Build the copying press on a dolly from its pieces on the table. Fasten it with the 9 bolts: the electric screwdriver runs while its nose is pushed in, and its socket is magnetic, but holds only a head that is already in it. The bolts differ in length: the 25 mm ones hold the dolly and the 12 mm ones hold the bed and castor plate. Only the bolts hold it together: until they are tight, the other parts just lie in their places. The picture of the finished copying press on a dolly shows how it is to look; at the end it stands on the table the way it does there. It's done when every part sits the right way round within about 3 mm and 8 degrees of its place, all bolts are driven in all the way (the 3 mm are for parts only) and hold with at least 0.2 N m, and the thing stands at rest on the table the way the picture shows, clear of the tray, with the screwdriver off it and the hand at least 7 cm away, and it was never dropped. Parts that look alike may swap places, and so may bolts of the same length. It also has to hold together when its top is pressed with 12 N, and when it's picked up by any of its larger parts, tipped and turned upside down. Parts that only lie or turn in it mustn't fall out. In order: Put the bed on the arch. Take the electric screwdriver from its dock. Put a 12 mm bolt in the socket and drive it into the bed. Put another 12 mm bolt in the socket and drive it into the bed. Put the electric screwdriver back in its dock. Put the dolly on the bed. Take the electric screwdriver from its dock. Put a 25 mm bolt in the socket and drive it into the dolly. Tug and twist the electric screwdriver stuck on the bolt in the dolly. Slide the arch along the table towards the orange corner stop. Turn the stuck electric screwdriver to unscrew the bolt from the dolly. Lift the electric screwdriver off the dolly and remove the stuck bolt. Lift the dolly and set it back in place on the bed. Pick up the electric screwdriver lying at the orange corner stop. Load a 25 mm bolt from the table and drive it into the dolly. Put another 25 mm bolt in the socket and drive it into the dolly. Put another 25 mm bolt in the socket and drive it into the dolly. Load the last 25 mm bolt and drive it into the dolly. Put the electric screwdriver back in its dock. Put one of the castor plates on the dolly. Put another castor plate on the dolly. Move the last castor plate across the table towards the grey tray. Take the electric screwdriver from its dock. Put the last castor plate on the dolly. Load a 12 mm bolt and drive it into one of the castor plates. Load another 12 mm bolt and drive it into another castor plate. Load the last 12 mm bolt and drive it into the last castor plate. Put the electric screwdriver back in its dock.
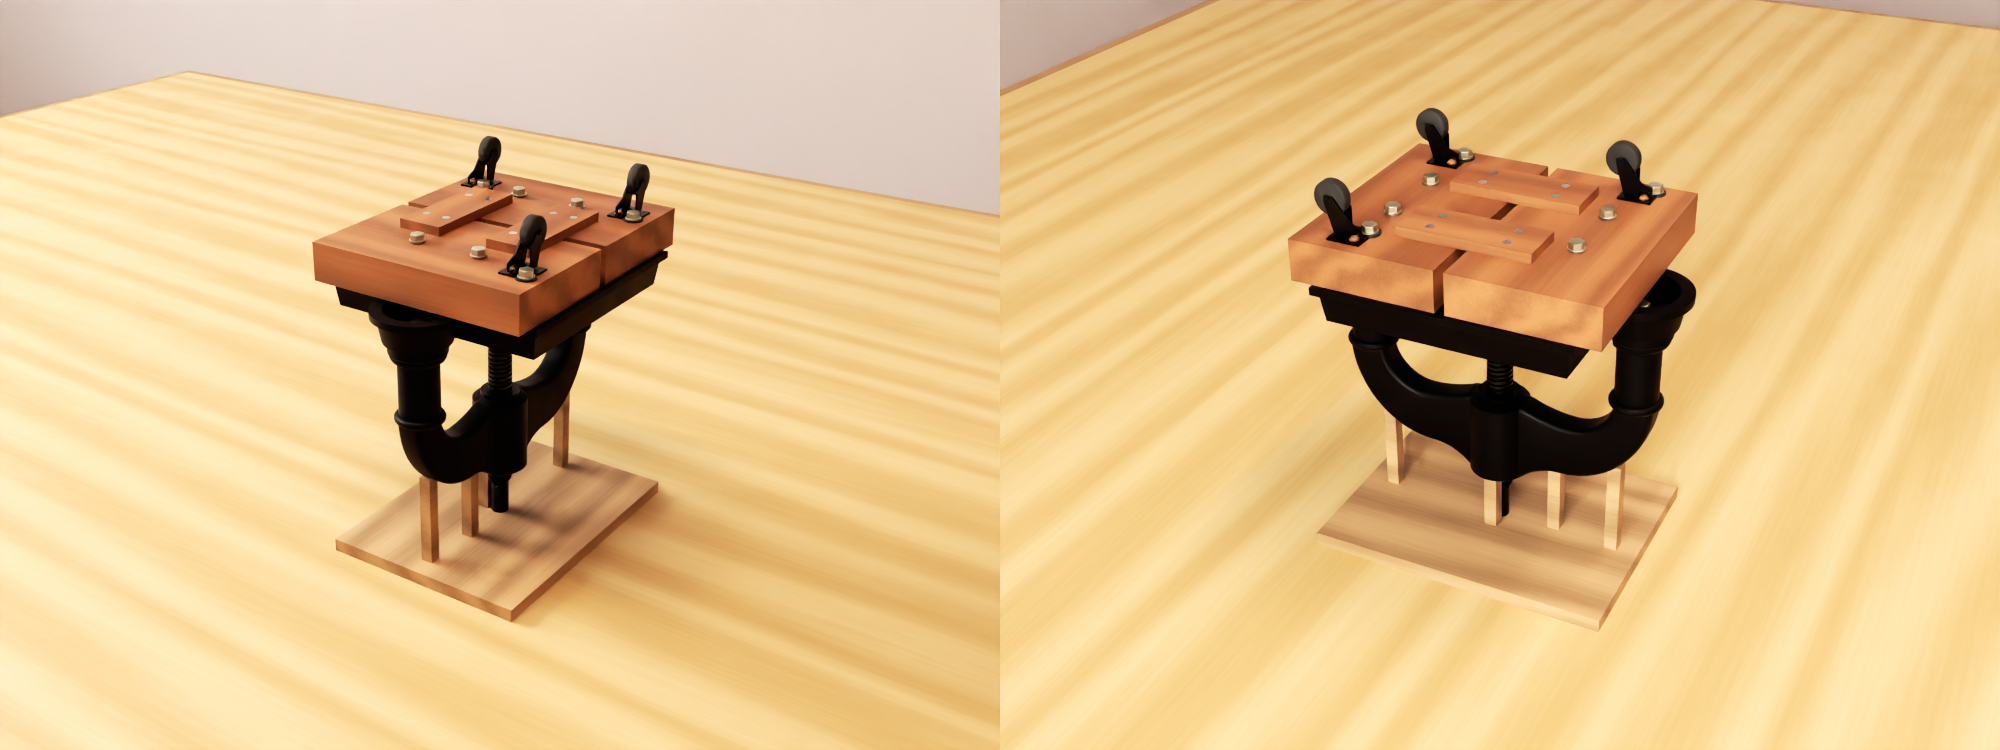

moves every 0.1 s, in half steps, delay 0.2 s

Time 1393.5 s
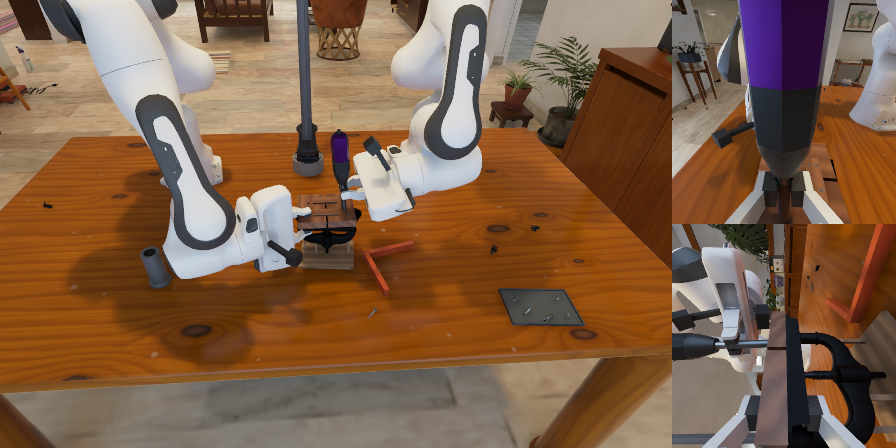C539 R488629418589500546500600500034e404528445 L504613422403517483482496598011e567503491

L499500499501468501500
L497500500501474501500
L497500500500482500500
hold
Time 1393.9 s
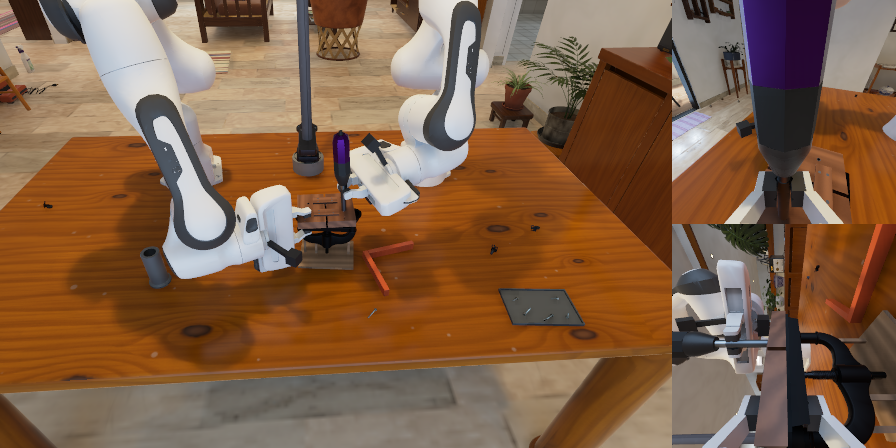C539 R488629418589500546500600500033e404527445 L505613421411517458456495590011e565500499

hold
L494498500500500503500
L494498500
hold
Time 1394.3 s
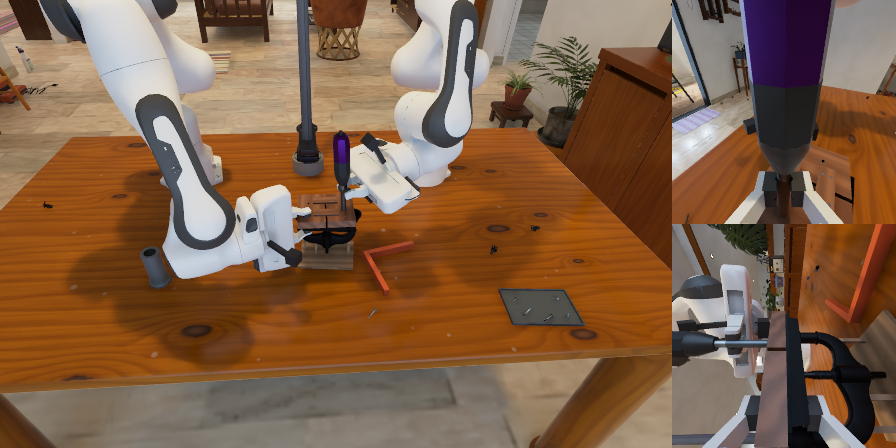C539 R488629418589500546500600500034e404527445 L505613421413518454453495588011e564500500

hold
hold
L494500500500500503517
hold
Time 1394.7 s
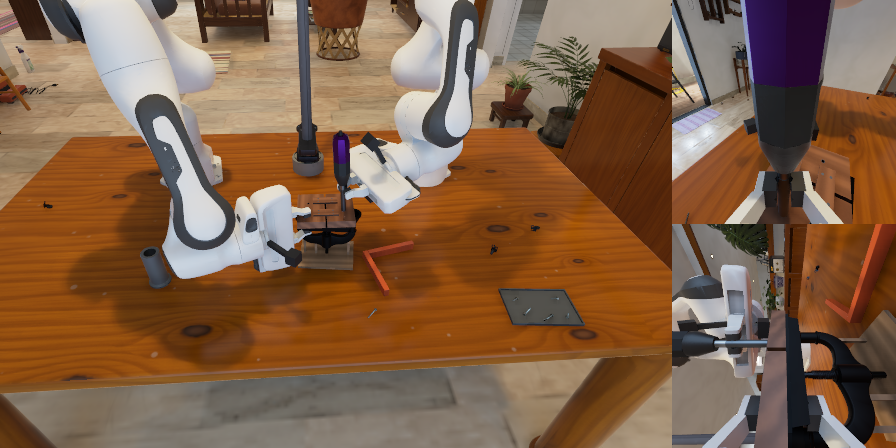C539 R488629418589500545500600500034e404527445 L505613421413518455453495588011e564500500

hold
hold
hold
hold
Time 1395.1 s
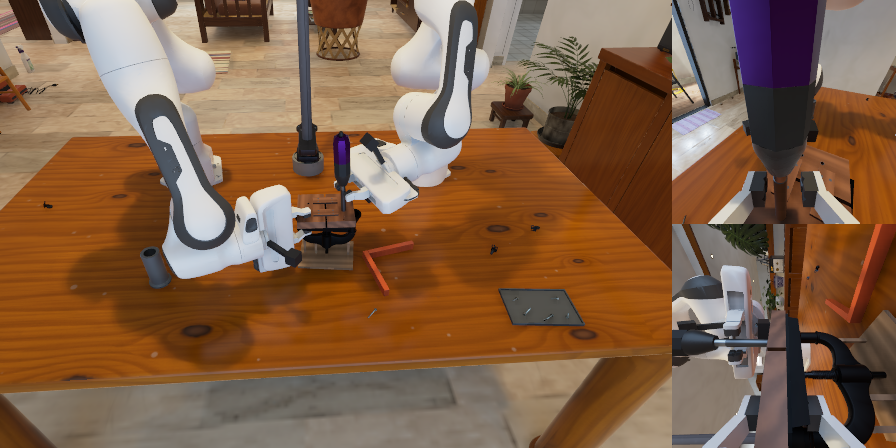C539 R488629418589500545500600500034e404527445 L504613421412517455453495588028e564500500

hold
hold
hold
hold
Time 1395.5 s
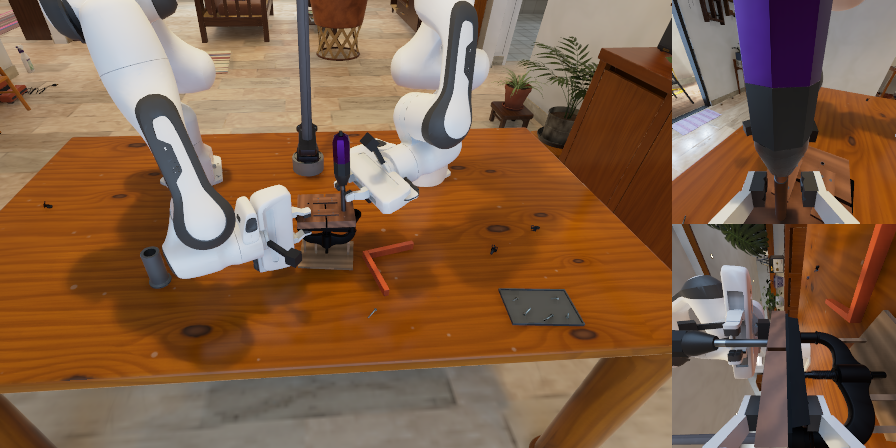C539 R488629418589500546500600500034e404527445 L504613421412517455453495588028e564500500

hold
hold
hold
hold
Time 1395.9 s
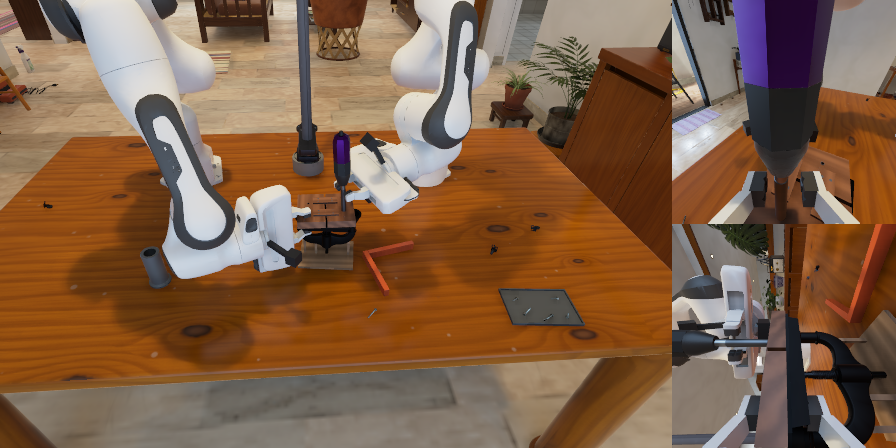C539 R488629418589500546500600500034e404527445 L504613421412517455453495588028e564500500

hold
hold
hold
hold
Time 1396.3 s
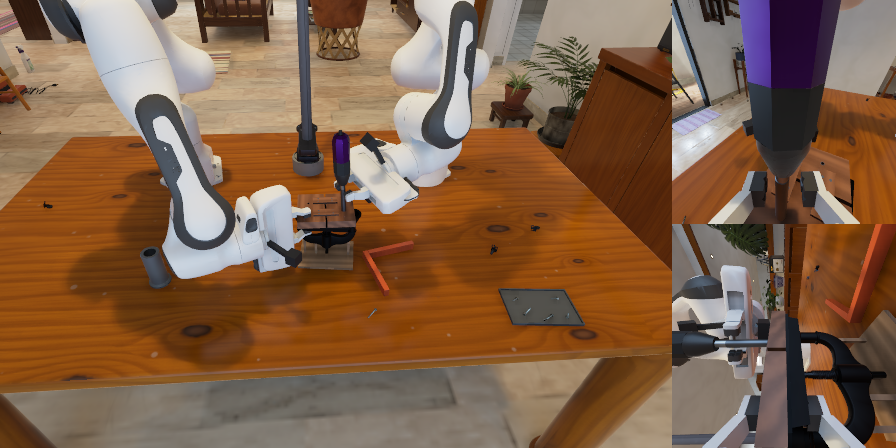C539 R488629418589500546500600500033e404527445 L504613421412517455453495588028e564500500

hold
hold
hold
hold
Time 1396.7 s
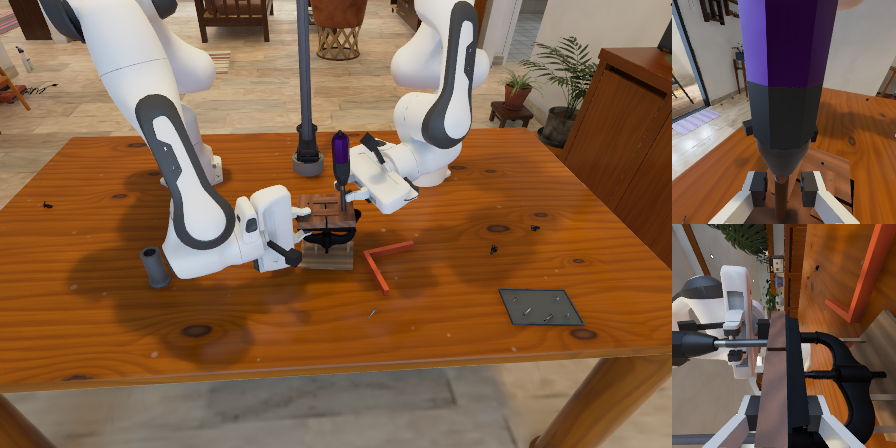C539 R488629418589500546500600500033e404527445 L504613421412517455453495588028e564500500

hold
hold
hold
hold
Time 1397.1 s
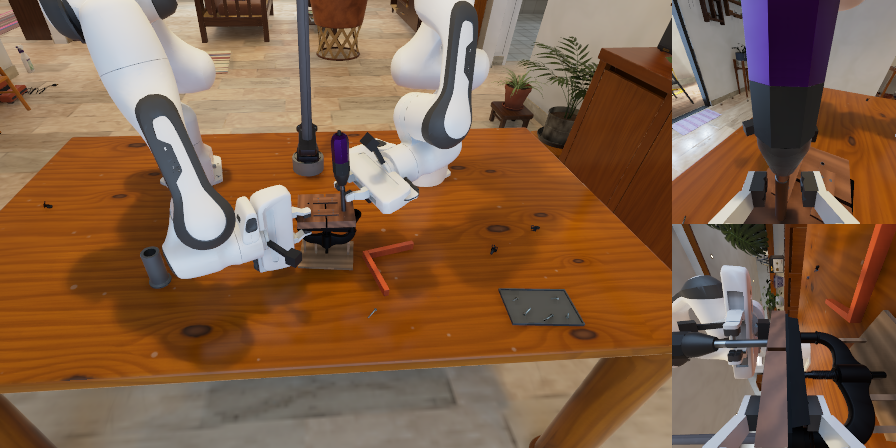C539 R488629418589500546500600500033e404527445 L504613421412517455453495588028e564500500

hold
hold
hold
hold
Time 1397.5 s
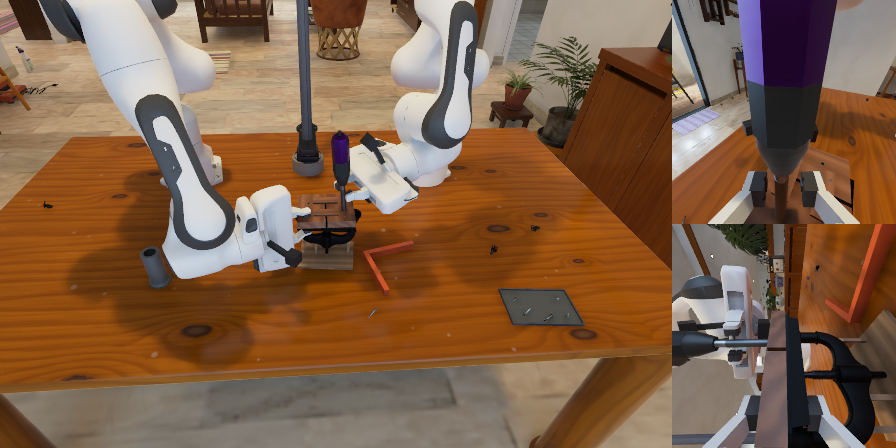C539 R488629418589500546500600500033e404527445 L504613421412517455453495588028e564500500

hold
hold
hold
hold
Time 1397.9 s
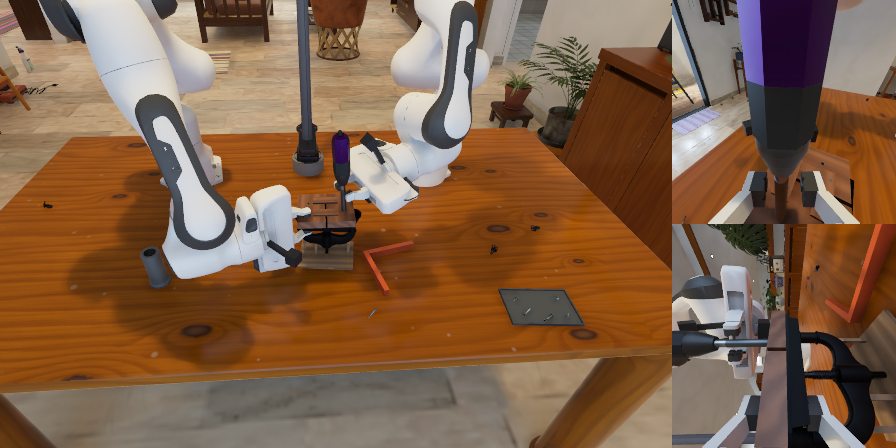C539 R488629418589500546500600500033e404527445 L504613421412517455453495588028e564500500

hold
hold
hold
hold
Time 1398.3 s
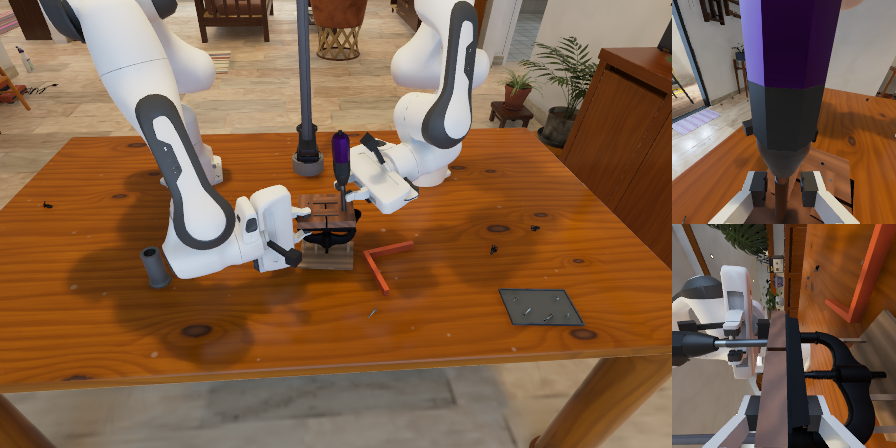C539 R488629418589500546500600500033e404527445 L504613421412517455453495588028e564500500

hold
hold
hold
hold
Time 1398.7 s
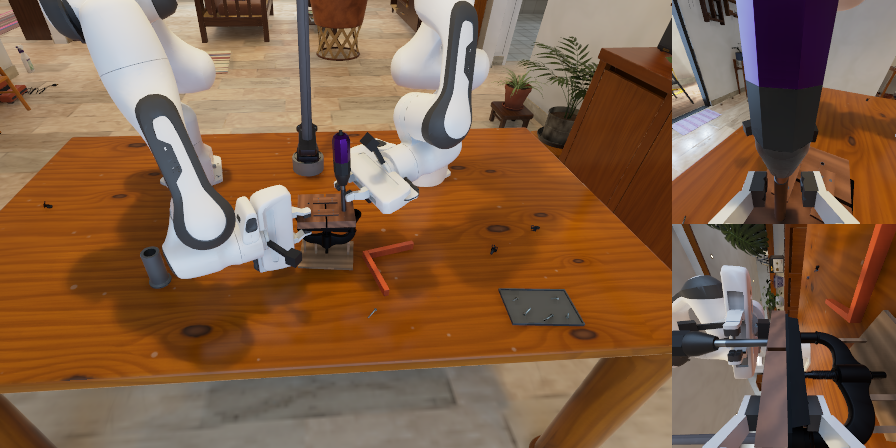C539 R488629418589500546500600500033e404527445 L504613421412517455453495588028e564500500

hold
hold
hold
hold
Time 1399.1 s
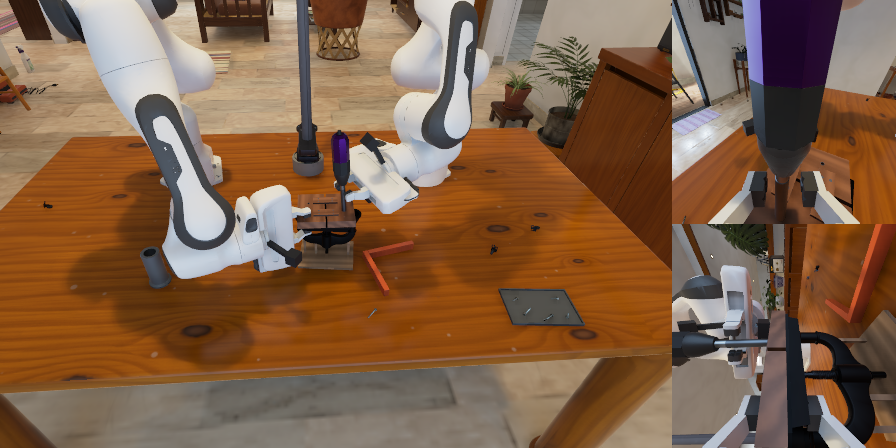C539 R488629418589500546500600500033e404527445 L504613421412517455453495588028e564500500

hold
hold
hold
hold
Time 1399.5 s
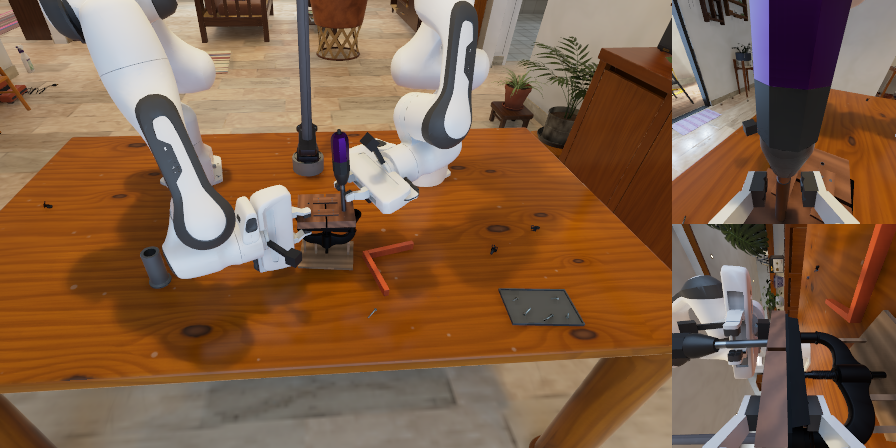C539 R488629418589500546500600500033e404527445 L504613421412517455453495588028e564500500

hold
hold
hold
L500500500500504500500
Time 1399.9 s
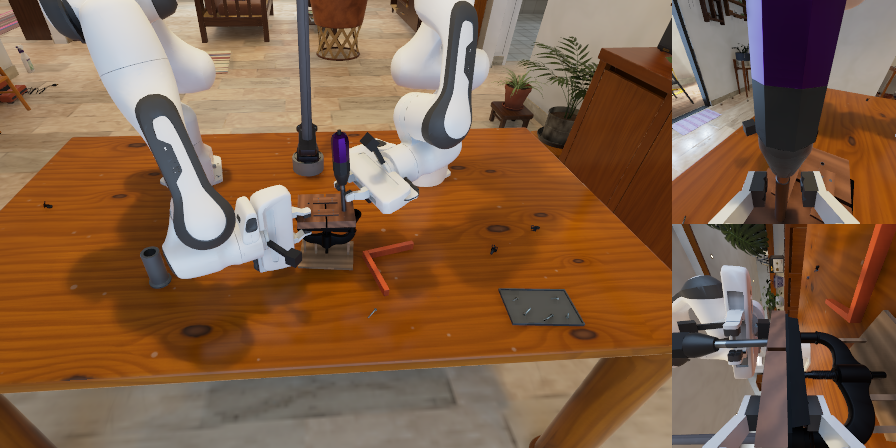C539 R488629418589500546500600500033e404527445 L504613421412517455453495588028e564500500

L499498501500510500500
L499498501500518503500
L500500500500528503500
L500502500501534501500
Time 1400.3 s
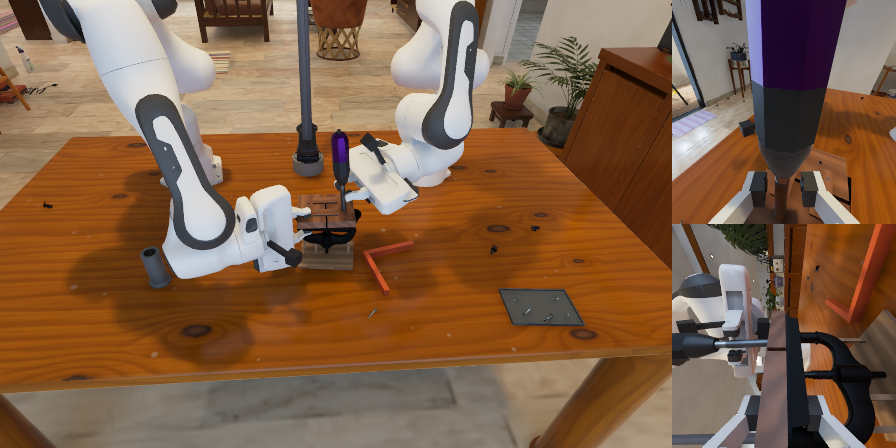C539 R488629418589500546500600500033e404527445 L504612422410517459458495591028e565500499

L499500501503536503500
L500500503501536504500
L501500501500534503500
L499500501500534503500
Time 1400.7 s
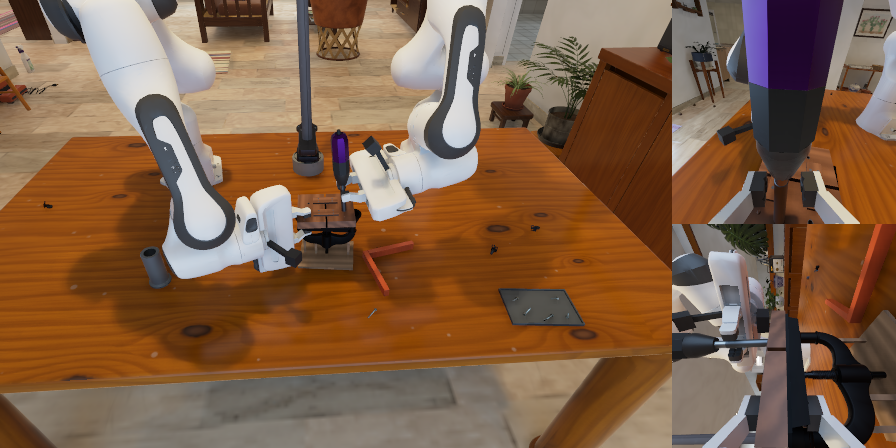C539 R488629418589500546500600500033e404527445 L504613422403515483482493598028e566502492

L500500500501536504500
L501500501503536503500
L500500503501536501500
L499500501500536503500
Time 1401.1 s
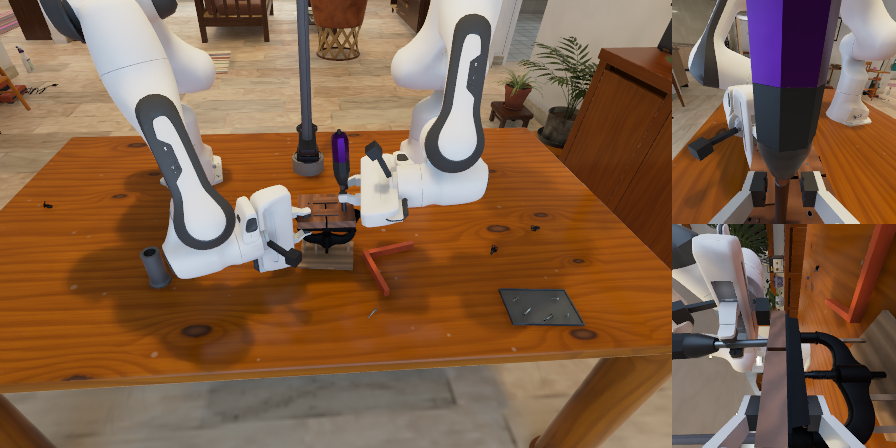C539 R488629418589500546500600500033e404527445 L504613422401513509508492599028e568506484

L499502501501534504500
L501500501503534503500
L500500503503536503500
L501498501500536503500
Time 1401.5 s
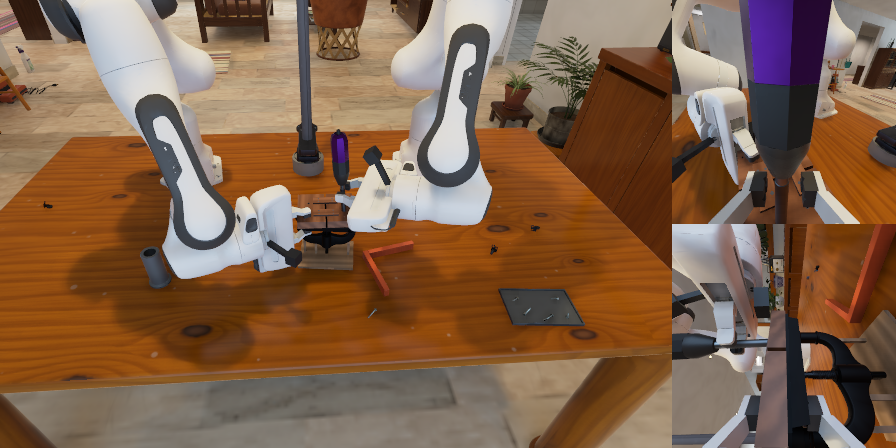C539 R488629418589500546500600500033e404527445 L504613423407511535534492594028e569511475

L500500503500534503500
L500500500501534504500
L500500500503536503500
L501500501503536503500
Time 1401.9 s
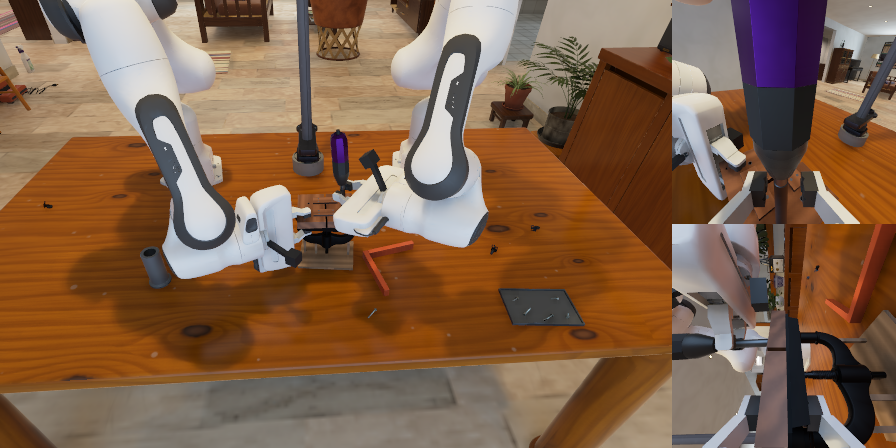C539 R488629418589500546500600500033e404527445 L504613423419509558558492581028e569516467

L501500501501534504500e483534469
L501502501501534504500
L500498500500536503500
L501500501501532501500
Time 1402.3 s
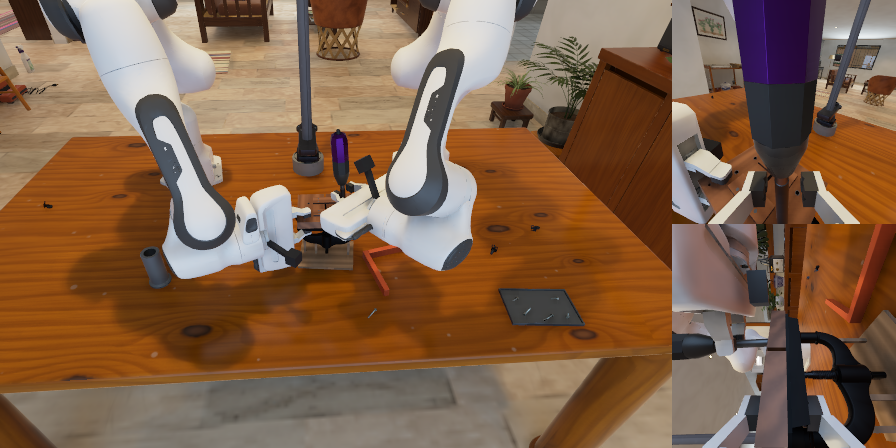C539 R488629418589500546500600500033e404527445 L505613423437506577577492563028e567523460

L500500500501524501500
L500502500501516501500
hold
hold
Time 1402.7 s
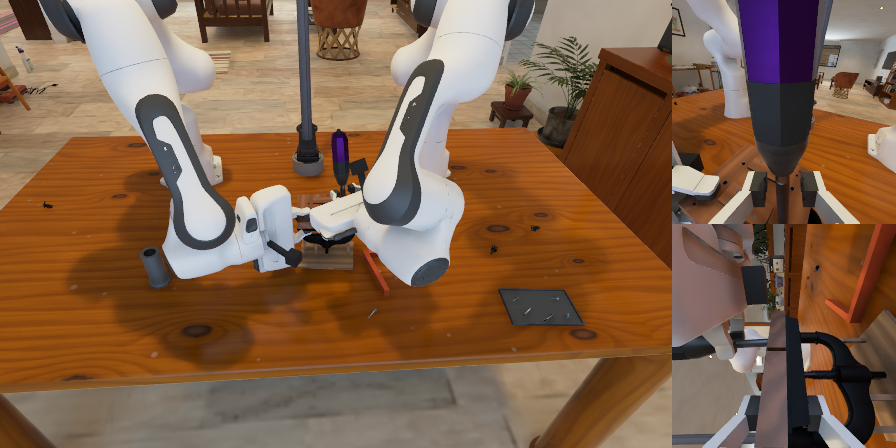C539 R488629418589500546500600500033e404527445 L505613423455505589589493546028e564530455

hold
hold
hold
hold
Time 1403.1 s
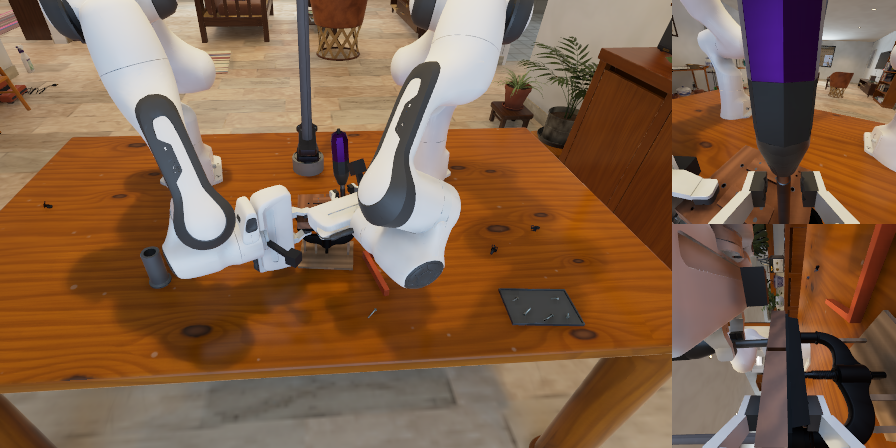C539 R488629418589500546500600500033e404527445 L505613423456505590590493544028e563531454

hold
hold
hold
hold
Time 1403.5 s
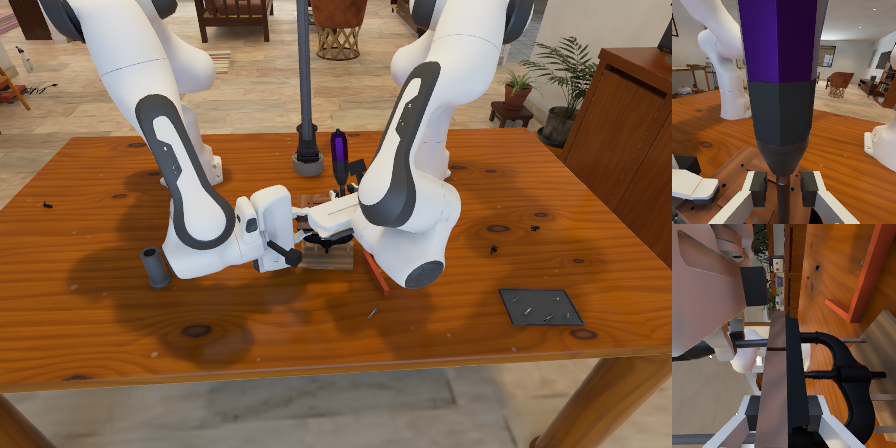C539 R488629418589500546500600500033e404527445 L505613423456505590589493544028e563531454

hold
hold
hold
hold
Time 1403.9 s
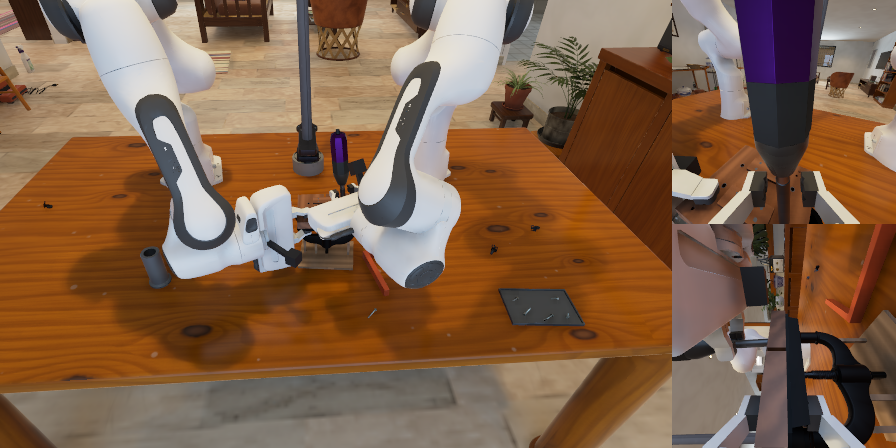C539 R488629418589500546500600500033e404527445 L505613423456505590589493544028e563531454

hold
hold
hold
hold
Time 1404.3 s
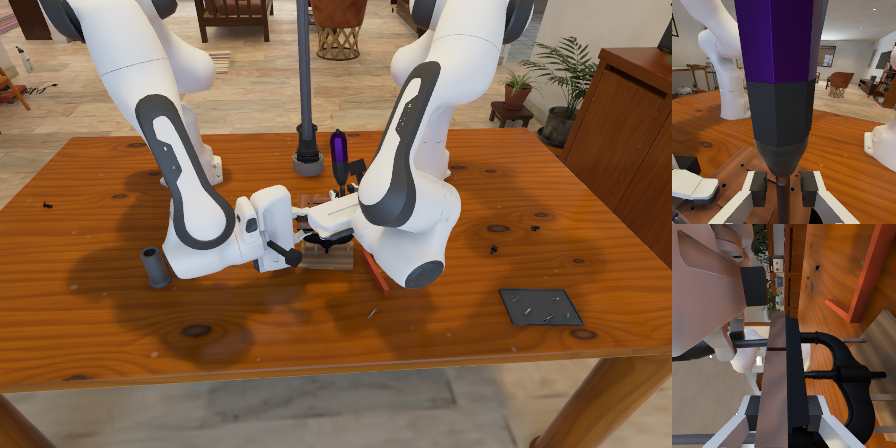C539 R488629418589500546500600500033e404527445 L505613423456505590589493544028e563531454

hold
hold
hold
hold
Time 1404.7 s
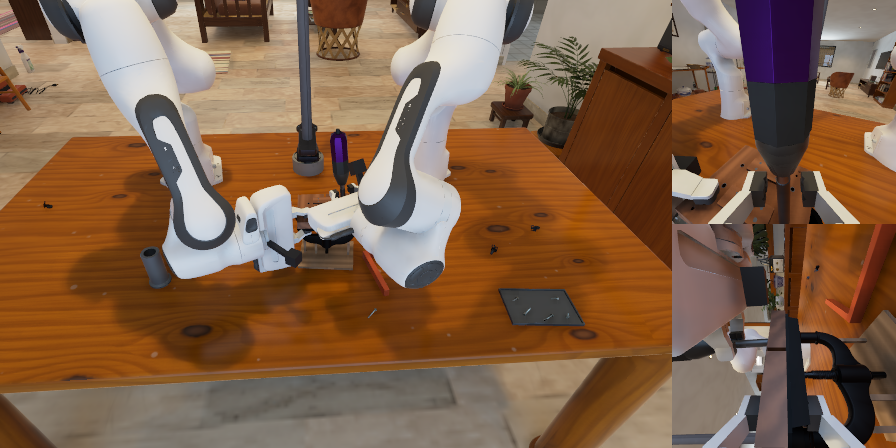C539 R488629418589500546500600500033e404527445 L505613423456505590589493544028e563531454

hold
hold
hold
hold
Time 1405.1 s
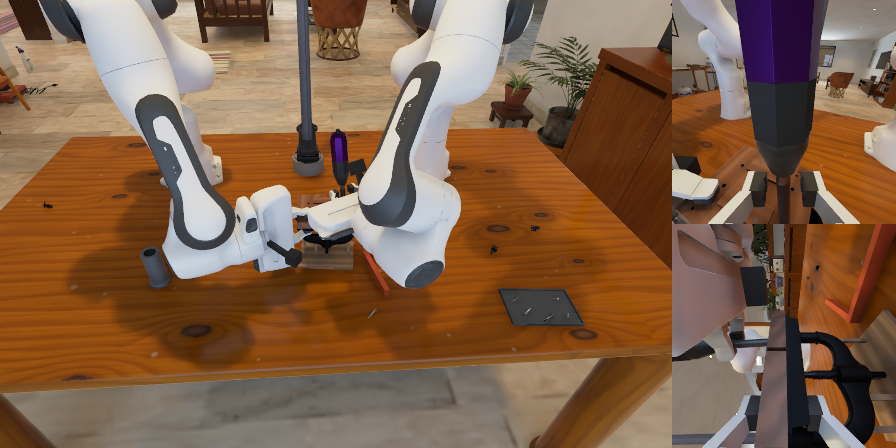C539 R488629418589500546500600500033e404527445 L505613423456505590589493544028e563531454

hold
hold
hold
hold
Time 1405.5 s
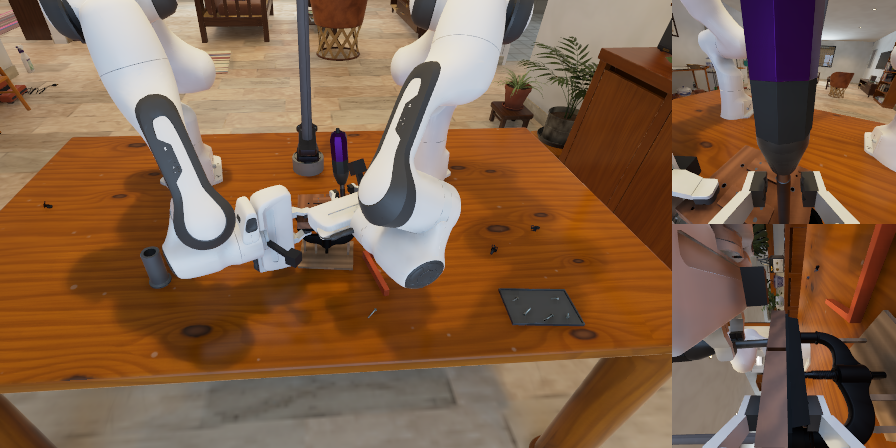C539 R488629418589500546500600500033e404527445 L505613423456505590589493544028e563531454

hold
hold
hold
hold
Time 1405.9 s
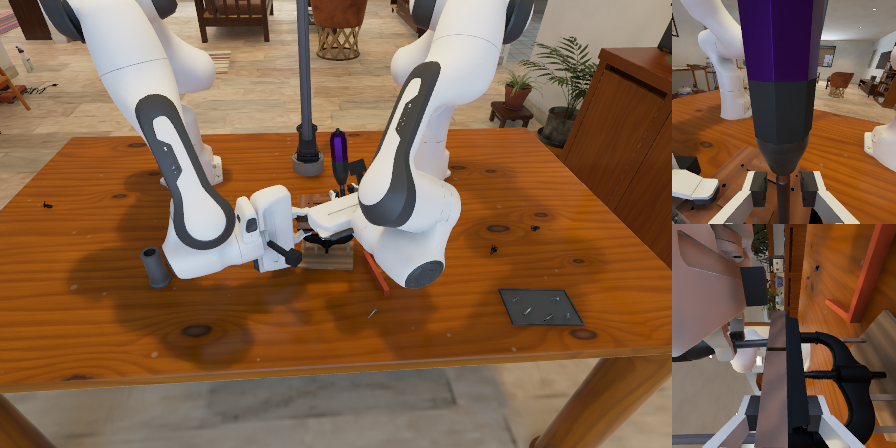C539 R488629418589500546500600500033e404527445 L505613423456505590589493544028e563531454

hold
hold
hold
hold
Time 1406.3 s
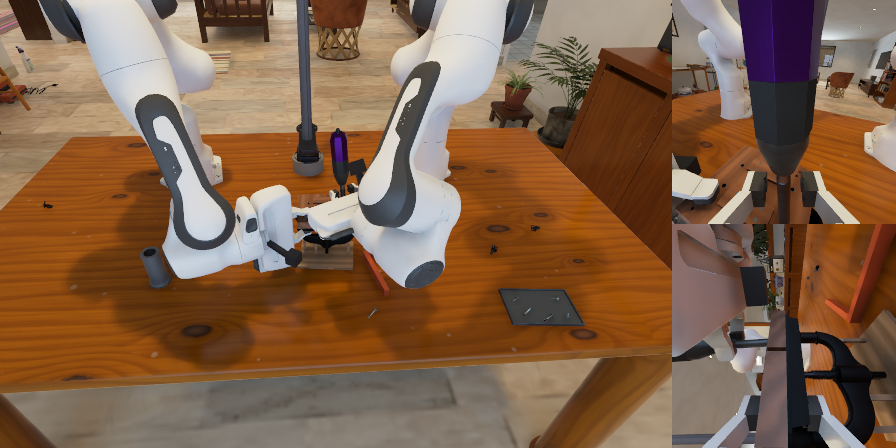C539 R488629418589500546500600500033e404527445 L505613423456505590589493544028e563531454

hold
hold
hold
hold
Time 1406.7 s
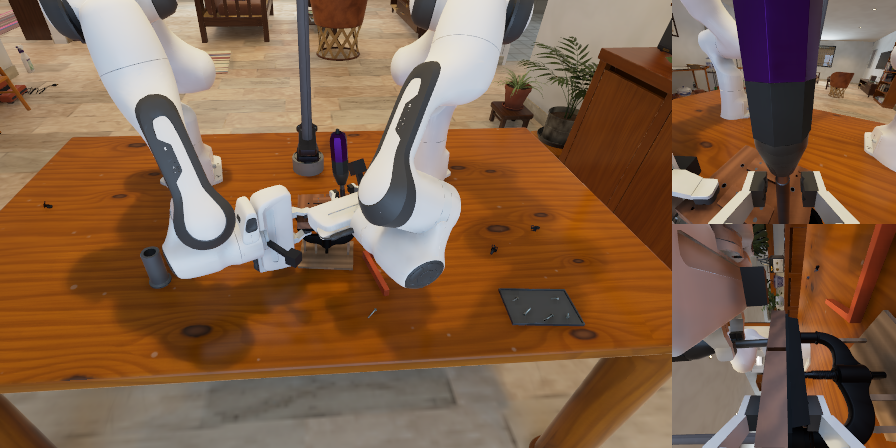C539 R488629418589500546500600500033e404527445 L505613423456505590589493544028e563531454

hold
hold
hold
hold
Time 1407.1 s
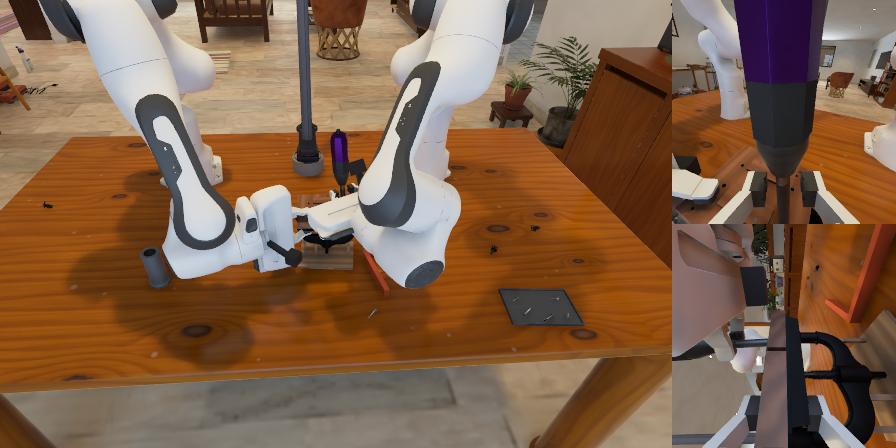C539 R488629418589500546500600500033e404527445 L505613423456505590589493544028e563531454

hold
hold
L499500501496502496500
L497500503491502492472
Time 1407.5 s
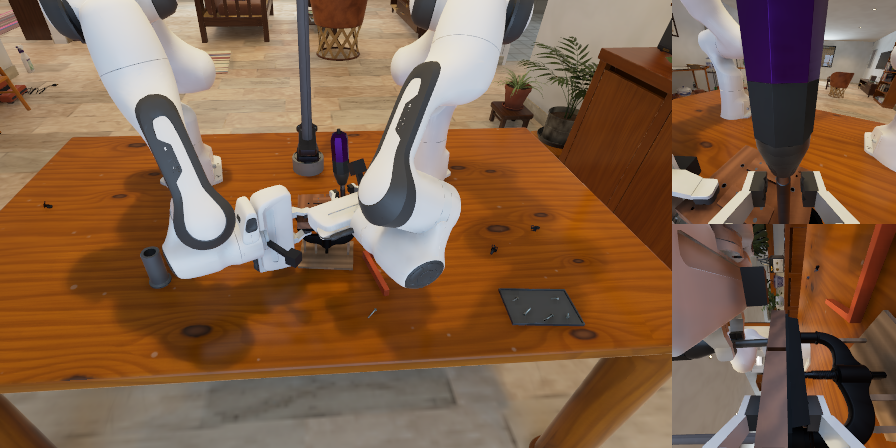C539 R488629418589500546500600500033e404527445 L505613423456505590589493544028e563531454

hold
L500500500497500497500
L500500500
hold
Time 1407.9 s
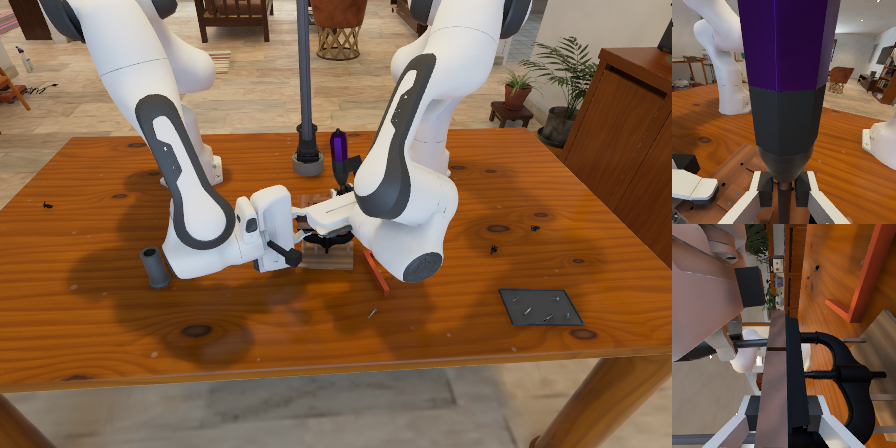C539 R488629418589500546500600500034e404527445 L505613424457510590590491544010e562529455

hold
hold
hold
hold
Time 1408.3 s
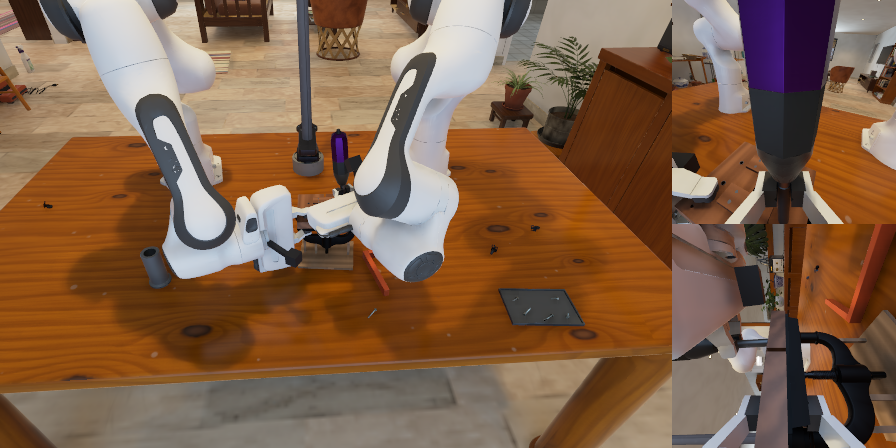C539 R488629418589500546500600500034e404527445 L505613424458510590590491543010e562529455

L497500500500492503500
L497502500501482501500
L497502500501472501500
L497502500499468501500
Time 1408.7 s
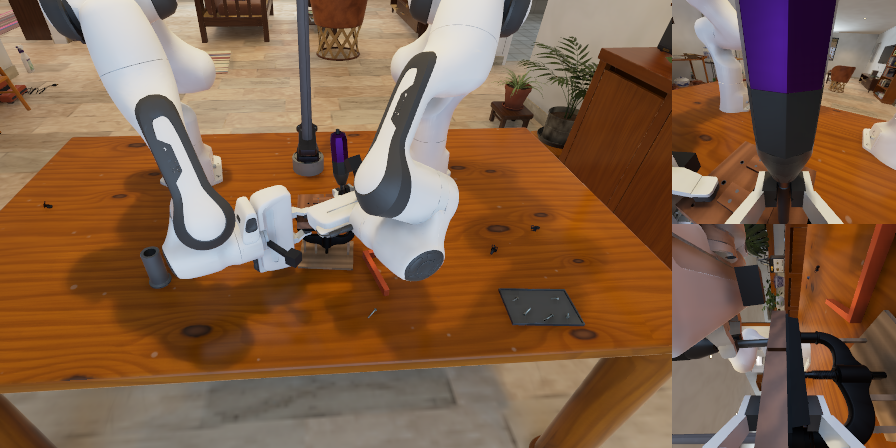C539 R488629418589500546500600500034e404528445 L504613424453511587587491548011e563528456

L499500499499464501500
L497500497501464501500
L497500497500466500500
L497500497499464501500
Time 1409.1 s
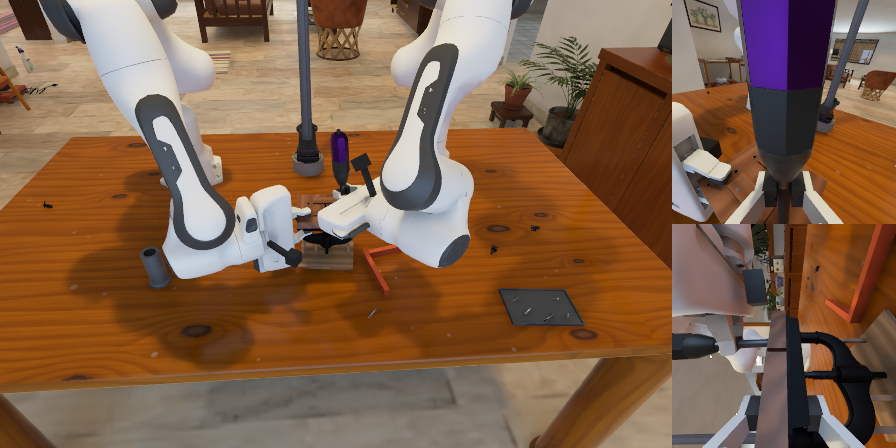C539 R488629418589500546500600500033e404528445 L504613423435511575574491566011e566523461

L499500499500462500500
L499500499500464500500
L500498497500466500500
L500498497500466500500
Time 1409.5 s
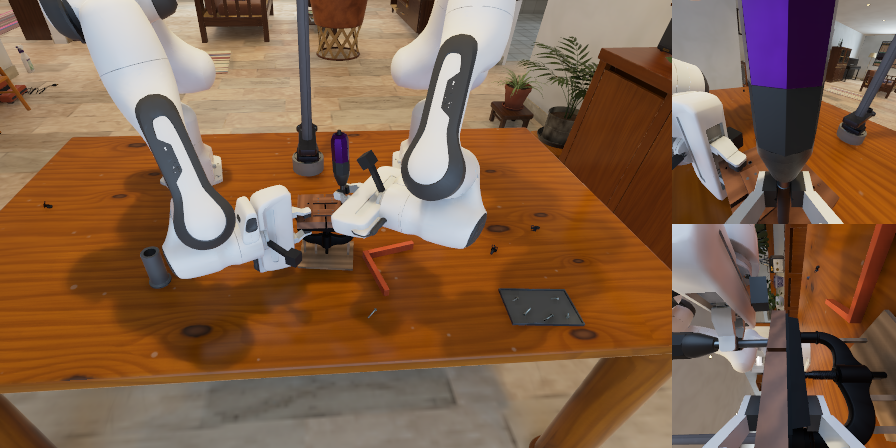C539 R488629418589500546500600500034e404527445 L504613423415511552551491586010e568515469

L500498497500466500500
L499498499500464500500
L499500499500464500500
L499500499500464500500
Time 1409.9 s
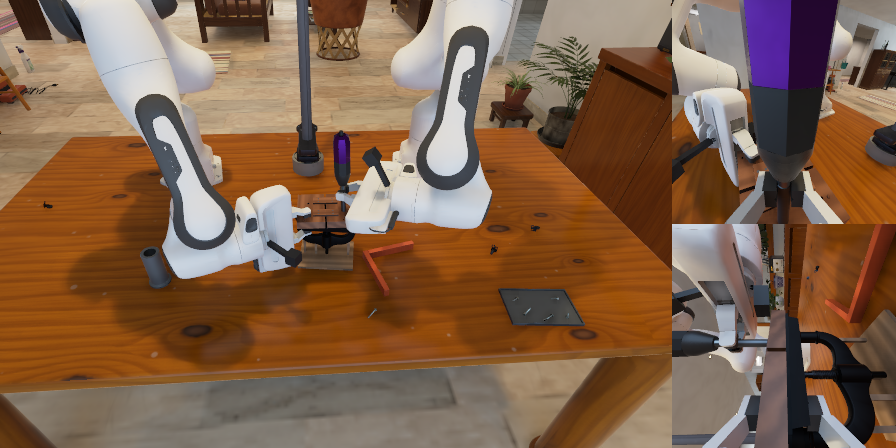C539 R488629418589500546500600500034e404527445 L504613422405511528527491596010e569510476

L500500497501464501500
L500500497500464500500
L500500497501466499500
L499500499500466500500
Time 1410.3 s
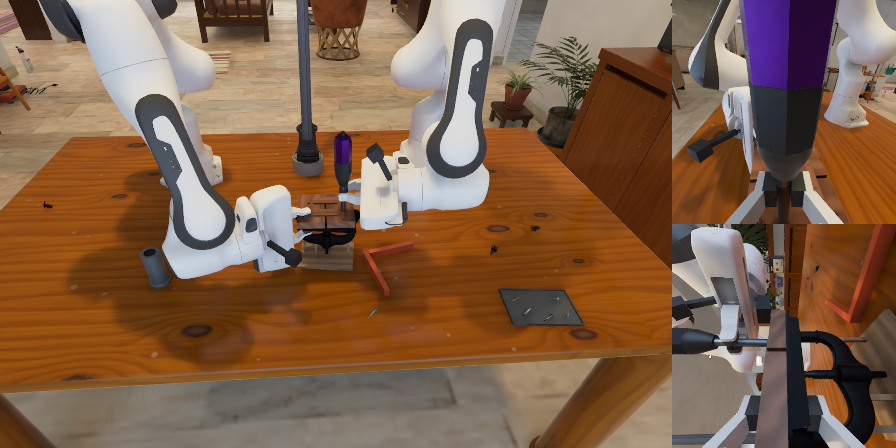C539 R488629418589500546500600500034e404527445 L504613421401510501500491600010e568506483

L499500499501464501500
L500500500500464500500
L500500500500466500500
L500500500501466501500
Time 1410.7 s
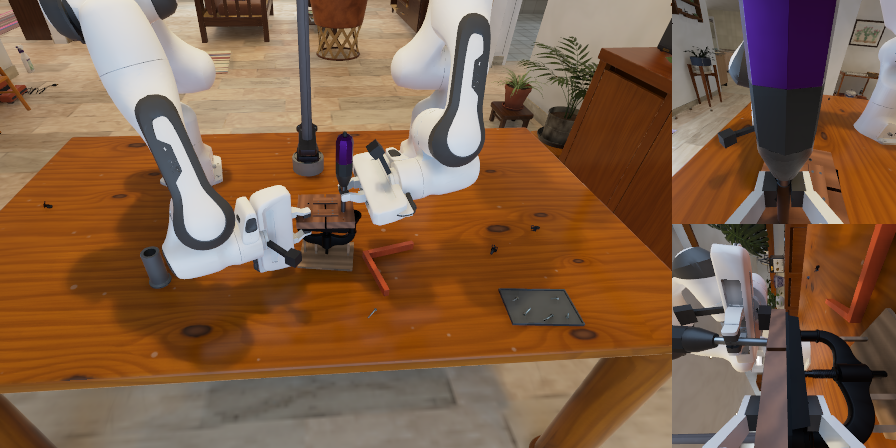C539 R488629418589500546500600500034e404528445 L504613420404511475474491596010e567503490

L499500501501472501500
L499500501501480501500
hold
L497500503503500500517
